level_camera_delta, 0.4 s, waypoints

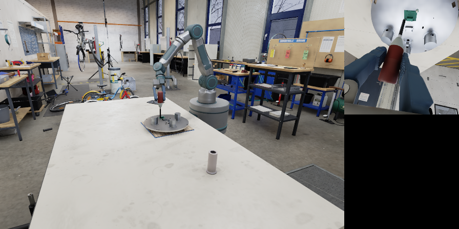R -60 348 1306, 13 77 -63, 98 0 20, 37. Base. Camera 530, 0 33 94, 100 -1 0

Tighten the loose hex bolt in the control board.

R499502500500500500491 B500500500
